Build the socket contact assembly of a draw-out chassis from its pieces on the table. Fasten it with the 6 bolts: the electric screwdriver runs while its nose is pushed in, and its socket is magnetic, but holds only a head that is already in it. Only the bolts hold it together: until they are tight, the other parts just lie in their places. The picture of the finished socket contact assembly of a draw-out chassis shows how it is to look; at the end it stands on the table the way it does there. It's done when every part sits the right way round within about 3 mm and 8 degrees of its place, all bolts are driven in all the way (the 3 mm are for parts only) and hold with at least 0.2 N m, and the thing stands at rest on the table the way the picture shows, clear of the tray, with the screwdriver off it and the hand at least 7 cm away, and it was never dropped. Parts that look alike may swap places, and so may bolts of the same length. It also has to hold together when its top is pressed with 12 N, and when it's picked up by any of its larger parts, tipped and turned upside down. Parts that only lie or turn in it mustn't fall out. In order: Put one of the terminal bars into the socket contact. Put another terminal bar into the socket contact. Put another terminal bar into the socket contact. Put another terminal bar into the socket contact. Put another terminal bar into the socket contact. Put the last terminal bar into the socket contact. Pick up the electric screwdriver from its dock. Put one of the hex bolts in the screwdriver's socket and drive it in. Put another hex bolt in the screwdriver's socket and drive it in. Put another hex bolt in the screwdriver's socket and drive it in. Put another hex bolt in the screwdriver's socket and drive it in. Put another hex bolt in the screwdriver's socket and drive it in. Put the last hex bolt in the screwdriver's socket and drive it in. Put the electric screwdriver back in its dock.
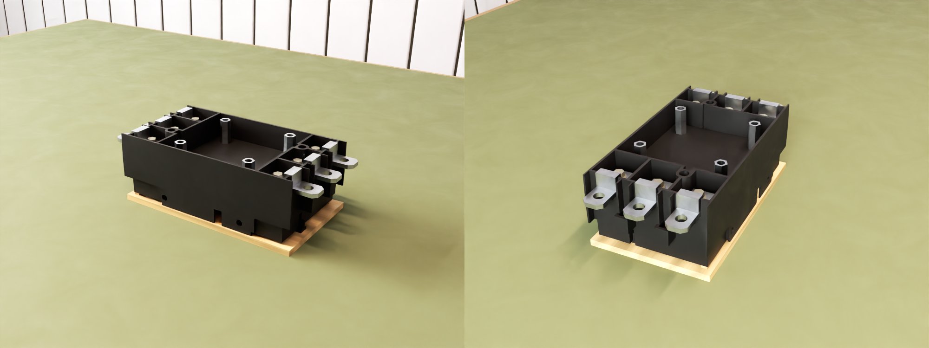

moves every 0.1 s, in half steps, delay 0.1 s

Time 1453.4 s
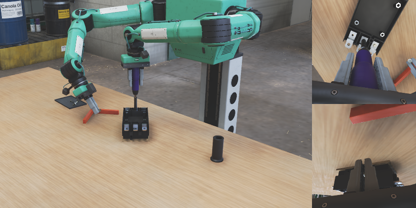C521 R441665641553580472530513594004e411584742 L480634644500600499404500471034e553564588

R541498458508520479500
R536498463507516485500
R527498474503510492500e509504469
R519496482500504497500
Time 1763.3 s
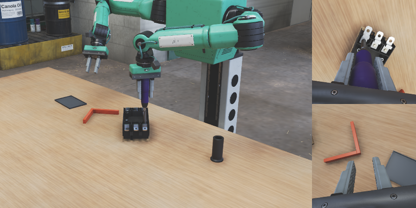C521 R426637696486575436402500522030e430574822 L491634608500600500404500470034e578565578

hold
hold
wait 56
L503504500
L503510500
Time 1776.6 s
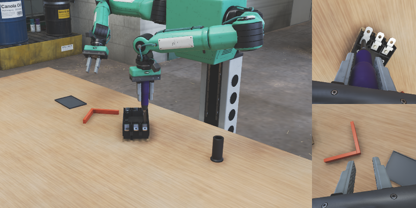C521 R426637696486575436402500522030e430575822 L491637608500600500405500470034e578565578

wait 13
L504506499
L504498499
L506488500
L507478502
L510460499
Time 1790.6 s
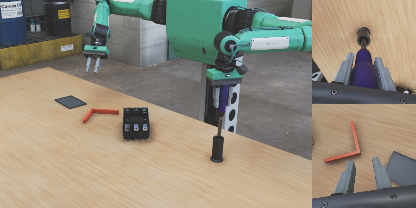C521 R426637696486575436402500522030e430575822 L559626567500600500405500470034e650568588

L501522504
L501534504e496500498
Re496494496 L501546501
L501550501e493508496
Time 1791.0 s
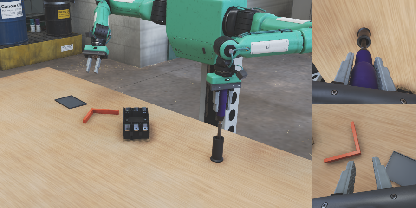C521 R426637696486575436402500522030e430575822 L559631568500600500405500470034e650569588

L501550501
L500550500
L499536499
L500530503
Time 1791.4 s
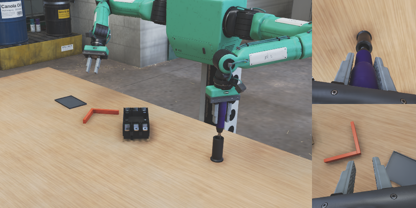C521 R426637696486575436402500522030e430575822 L559642567500600500405500470034e648571587

L500522503
L503518503
L503512503
L501508501500500500523
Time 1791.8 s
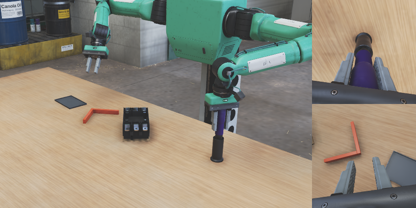C521 R426637696486575436402500522030e430575822 L559648568500600500405500470034e647572587

L501508501
hold
hold
hold
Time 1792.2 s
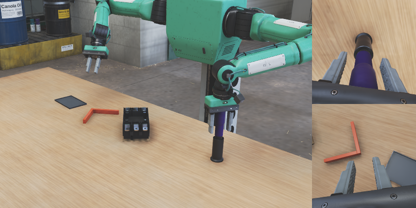C521 R426637696486575436402500522030e430575822 L559650568500600500405500470057e647573586

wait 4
L501492501
L501482501
L501462501
L501444501
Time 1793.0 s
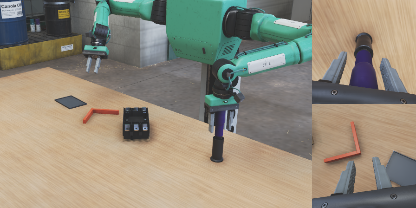C521 R426637696486575436402500522030e430575822 L559649568500600500405500470057e647573586

L503426503
L503412503e507478504
L503410503
L501418501
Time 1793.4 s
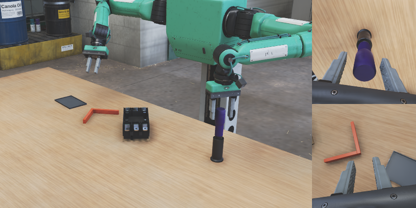C521 R426637696486575436402500522030e430575822 L559634568500600500405500470057e650570588

L500442500
L499462499
L500480500
L501490501
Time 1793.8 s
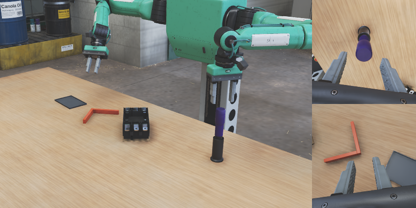C521 R426637696486575436402500522030e430574822 L559622568500600500405500470057e650567588

hold
hold
hold
hold
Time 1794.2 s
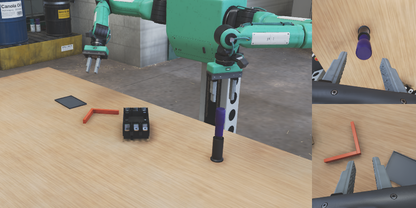C521 R426637696486575436402500522030e430574822 L559620568500600500405500470057e650567588

hold
hold
hold
hold
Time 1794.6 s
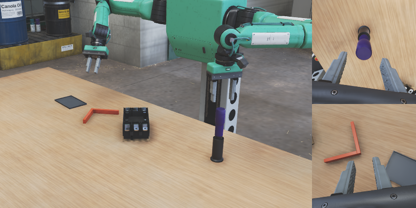C521 R426637696486575436402500522030e430574822 L559621568500600500405500470057e650567588

hold
hold
hold
hold
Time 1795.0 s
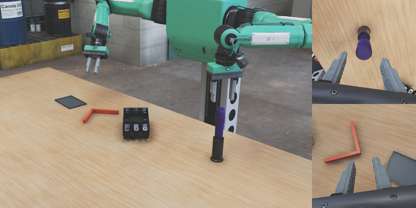C521 R426637696486575436402500522030e430574822 L559621568500600500405500470057e650567588

done
